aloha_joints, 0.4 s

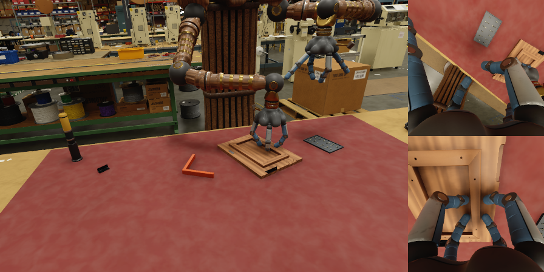R joints 27 59 -92 91 60 -90 1, 646 -19 33, -2 -1 -100, 43 90 -2, 52, tips 0 -36 179, 36 0 179, 0 36 179, -36 0 179. L joints 57 87 -87 124 88 -94 -113, 565 233 295, 0 0 -100, 100 0 0, 40, tips 0 30 179, 146 0 158, 0 -30 179, -146 0 157. Torso joints 360. Base. Camera 1595 -454 589, -89 13 -44, 17 98 -5
[0.997, 1.511, -1.526, 2.161, 1.543, -1.640, -1.977, 0.21, 0.000, 0.030, 0.179, 0.146, 0.000, 0.158, 0.000, -0.030, 0.179, -0.146, 0.000, 0.157, 0.465, 1.031, -1.599, 1.587, 1.043, -1.573, 0.009, 0.27, 0.000, -0.036, 0.179, 0.036, 0.000, 0.179, 0.000, 0.036, 0.179, -0.036, 0.000, 0.179, 0.360, 0.000, 0.000, 0.000]

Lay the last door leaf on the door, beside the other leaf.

[0.997, 1.511, -1.526, 2.161, 1.543, -1.640, -1.977, 0.21, 0.000, 0.029, 0.179, 0.146, 0.000, 0.158, 0.000, -0.030, 0.179, -0.147, 0.000, 0.157, 0.465, 1.032, -1.597, 1.590, 1.045, -1.576, 0.011, 0.27, 0.000, -0.036, 0.179, 0.037, 0.000, 0.179, 0.000, 0.036, 0.179, -0.036, 0.000, 0.179, 0.360, 0.000, 0.000, 0.000]
